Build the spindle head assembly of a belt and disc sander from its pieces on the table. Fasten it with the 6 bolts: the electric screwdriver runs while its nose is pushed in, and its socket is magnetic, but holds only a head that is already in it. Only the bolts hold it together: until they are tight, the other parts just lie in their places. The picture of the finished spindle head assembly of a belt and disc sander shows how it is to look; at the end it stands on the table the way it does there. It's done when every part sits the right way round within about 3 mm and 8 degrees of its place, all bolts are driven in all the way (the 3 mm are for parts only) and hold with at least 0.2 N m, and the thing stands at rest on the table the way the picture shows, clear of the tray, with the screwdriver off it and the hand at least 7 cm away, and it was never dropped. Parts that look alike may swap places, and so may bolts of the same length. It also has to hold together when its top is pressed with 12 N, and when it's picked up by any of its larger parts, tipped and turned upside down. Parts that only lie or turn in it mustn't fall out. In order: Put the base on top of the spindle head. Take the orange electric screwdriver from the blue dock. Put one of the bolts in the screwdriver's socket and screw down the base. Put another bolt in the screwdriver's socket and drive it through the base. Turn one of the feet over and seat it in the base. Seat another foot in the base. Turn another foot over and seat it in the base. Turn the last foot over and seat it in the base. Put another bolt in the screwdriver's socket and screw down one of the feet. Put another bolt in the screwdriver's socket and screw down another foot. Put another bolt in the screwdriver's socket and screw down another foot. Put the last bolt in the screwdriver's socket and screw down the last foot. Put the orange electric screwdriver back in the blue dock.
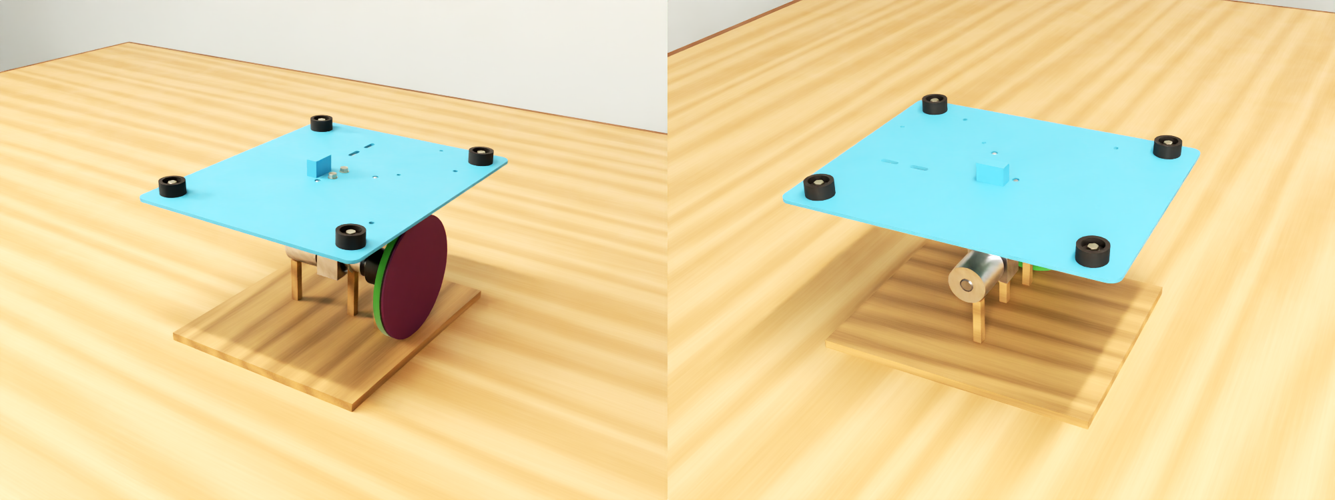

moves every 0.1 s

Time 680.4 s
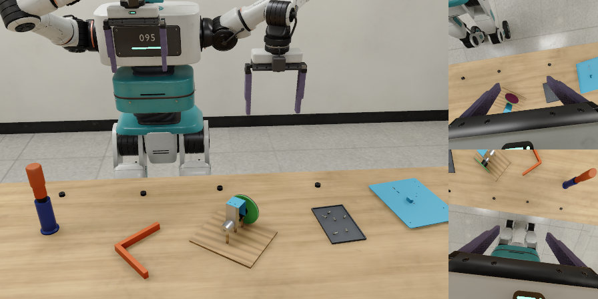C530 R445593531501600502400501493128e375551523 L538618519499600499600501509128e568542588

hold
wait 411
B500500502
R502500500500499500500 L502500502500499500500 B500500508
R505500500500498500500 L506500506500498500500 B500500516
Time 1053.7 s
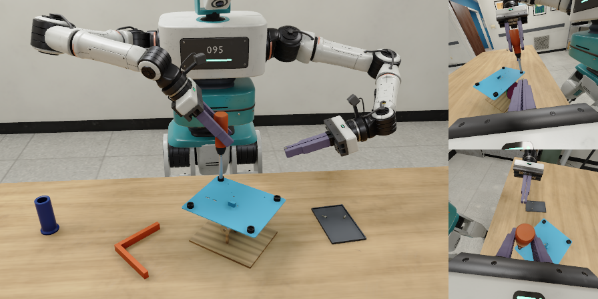C530 R511622488563578507510501400037e396563513 L547636494406532491490500599002e631601571

hold
hold
hold
hold
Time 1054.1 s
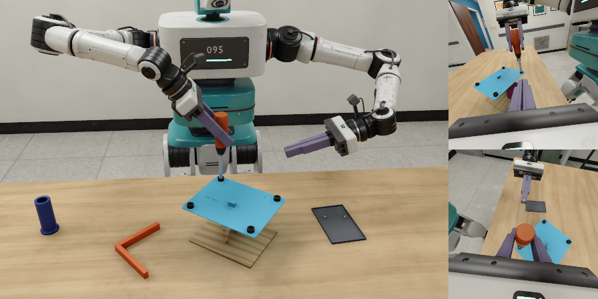C530 R511622488563578507510501400037e396563513 L547636493406532491490500599002e631601571

hold
hold
hold
hold
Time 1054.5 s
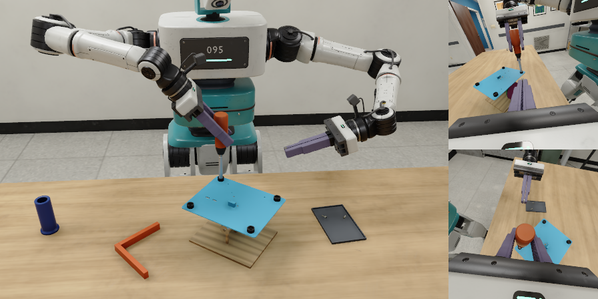C530 R511622488563578507510501400037e396563513 L547636493406532491490500599002e631601571

hold
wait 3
R501502499
R501497500
R501491500
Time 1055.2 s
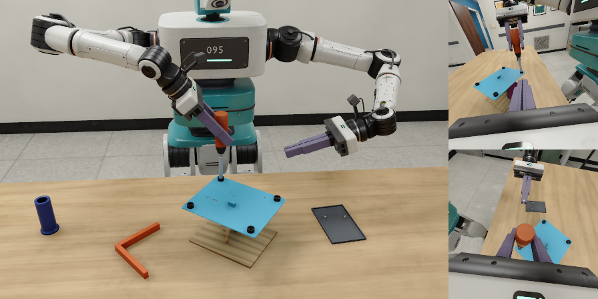C530 R511621488563578507510501400037e396563513 L547637493406532491490499599002e631601571

R500487500
R502476500
R506471500
R519473502500496500500
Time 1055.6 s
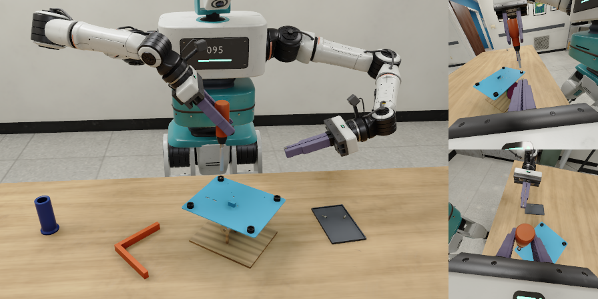C530 R512612488563578506510500400037e398559514 L547636493406532491490499599002e631601571

R533477506500492500500
R541479508500491500500
R544477508500490500500
R544476508500490499500
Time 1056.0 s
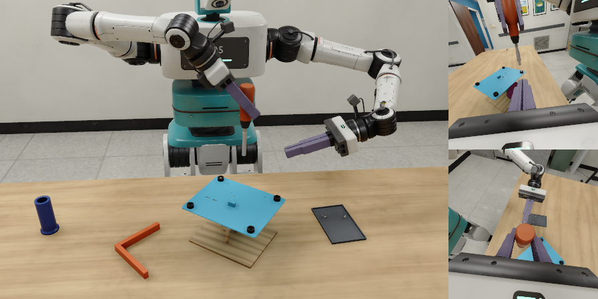C530 R529602492560578515524501403037e415556508 L547636493406532491490499599002e631601571

R545476508500491499500
R543483508500493499500
R540493507499496499500
R530500504499498499500
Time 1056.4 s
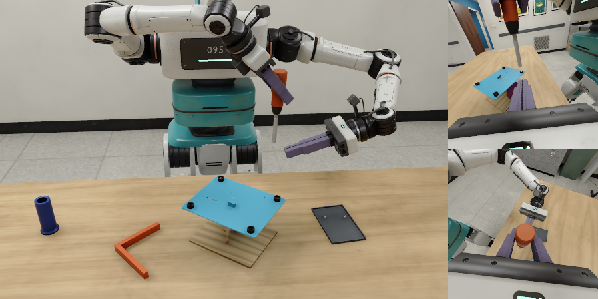C530 R546595495559578522534501406037e435554505 L547637493406532491490499599002e631601571

R519501502
R509500500
hold
hold
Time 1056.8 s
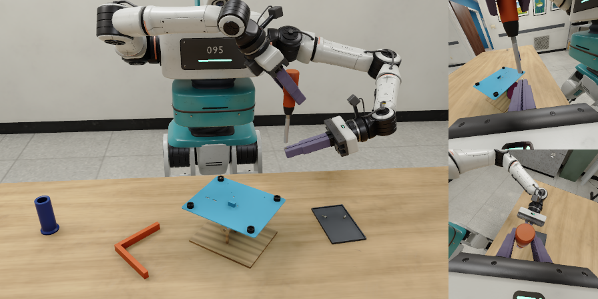C530 R553596496559578522535500406037e440554505 L547637493406532491490499599002e631601571

hold
hold
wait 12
L500499500500500501506
L499496499500500504500
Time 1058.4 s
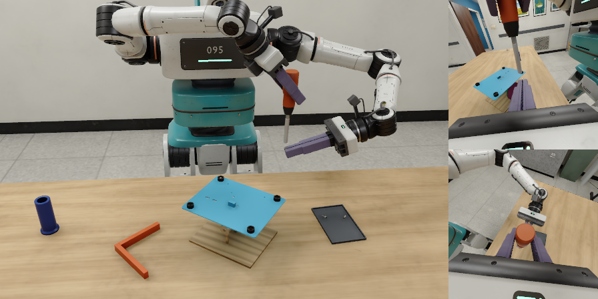C530 R553596496559578522535500406037e440554505 L547636493405531491490499599002e631601571

L498493498500500507500
L497492498499500508500
L498492498499500507500
L500493499
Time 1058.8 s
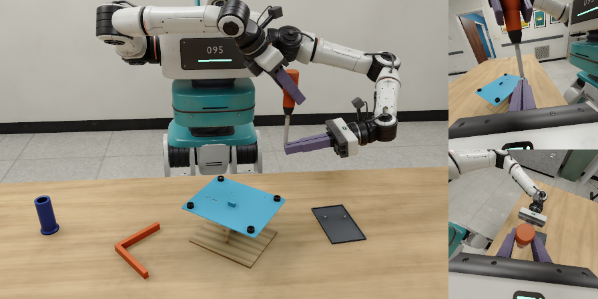C530 R553596496559578522535500406037e440554505 L546633492403520490490499599002e630603570

L500495500500500501500
L501496500500500501500
L501496501500500503500
L500495501499500504500
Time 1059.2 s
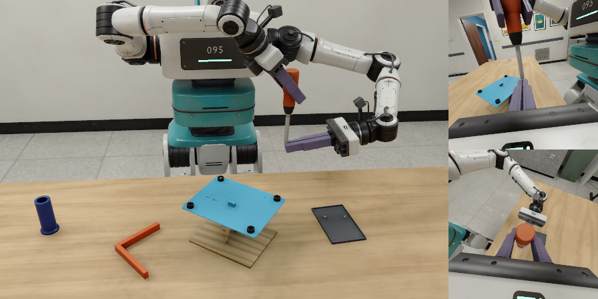C530 R553595496559577522535500406037e440554505 L547632492402519490490499599002e630603571

L499495501499500505500
L498494501500500506500
L497495501500500506500
L497495499499500506500
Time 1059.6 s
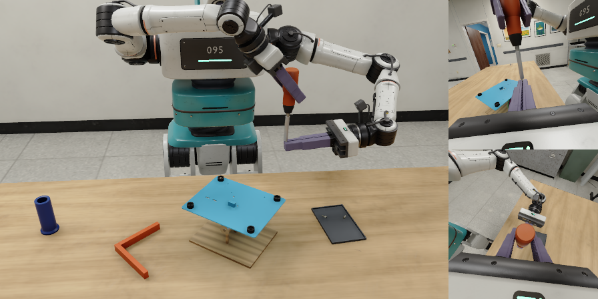C530 R553595496559577523535501406037e440554505 L546631493401512490490498599002e630604571

R500504500 L498496498499500507500e498503496
L499497499499500507500
L499498500499500506500
L499498500500500505500
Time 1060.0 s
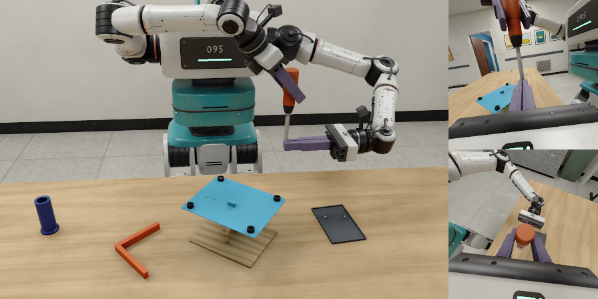C530 R553595496559578522535500406037e440554505 L546630492401502490490499599002e629606569

L498499501500500504500
L499503501
L499505500
L500504500
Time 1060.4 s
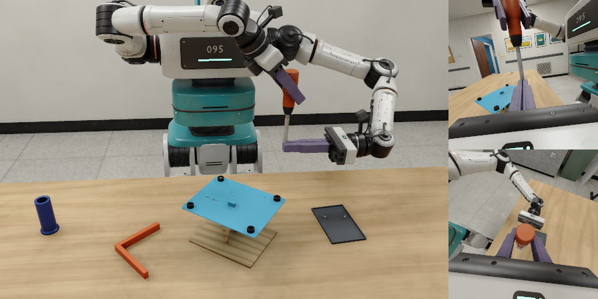C530 R553596496559578522535500406037e440554505 L545631492401499490490499599002e629608569

hold
hold
hold
hold
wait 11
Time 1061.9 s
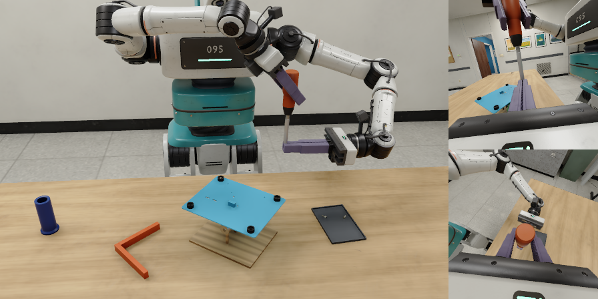C530 R553596496559578522535500406037e440554505 L545632492401499490490499599002e629608569

hold
hold
hold
hold
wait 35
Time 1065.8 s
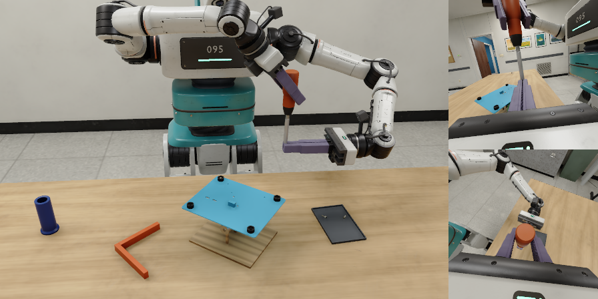C530 R553596496559578522535500406037e440554505 L545632492401499490490499599002e629608569

hold
hold
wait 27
L500500500500500500514
L500500500500500500509
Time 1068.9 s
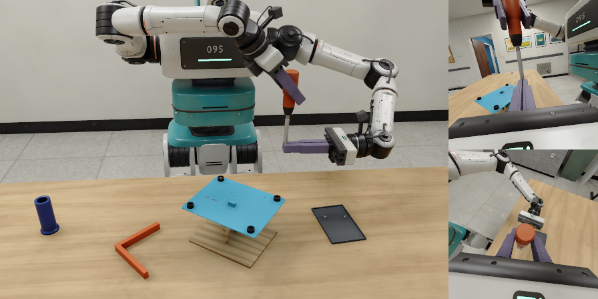C530 R553596496559578522535500406037e440554505 L545632492401499490490499599002e629608569

hold
hold
hold
hold
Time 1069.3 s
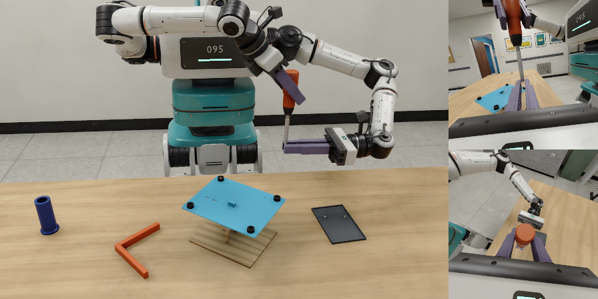C530 R553596496559578522535500406037e440554505 L545632492401499490490499599011e629608569

hold
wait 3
L503500501
L508500501
R497499500 L518503501
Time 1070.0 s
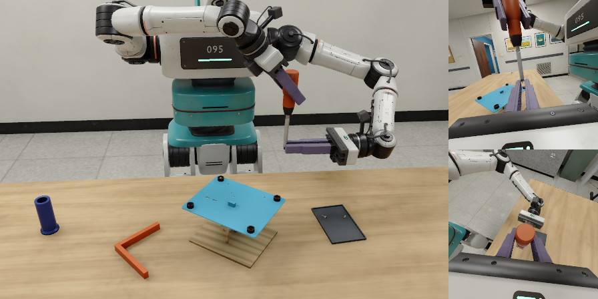C530 R553596496559578522535500406037e440554505 L547632493401499490490499599011e629608569

R492498500 L528507502
R486499493500502500500 L529511501506501497503
R481501482500504500500 L522514500518503492500
R480505470500507501500 L515516497528504487500
